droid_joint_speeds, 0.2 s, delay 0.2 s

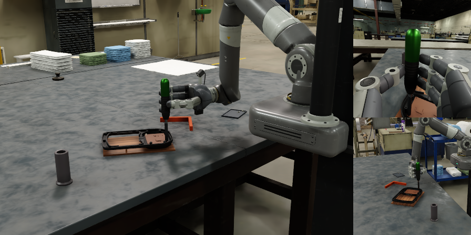R joints 10 52 -7 120 44 121 -123, 507 152 165, 14 99 2, 99 -14 0, 24, tips 0 -26 175, 30 22 178, 0 21 178, -30 21 178. Torso joints 705. Base. Camera -533 1065 542, 70 -64 -30, -68 -73 -1

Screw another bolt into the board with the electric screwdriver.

[0.02, 0.02, 0.00, -0.03, -0.02, 0.01, 0.00, 0.94, 0.000, 0.000, 0.000, 0.000, 0.000, 0.000, 0.000, 0.000, 0.000, 0.000, 0.000, 0.000, 0.000, 0.000, 0.000, 0.00]
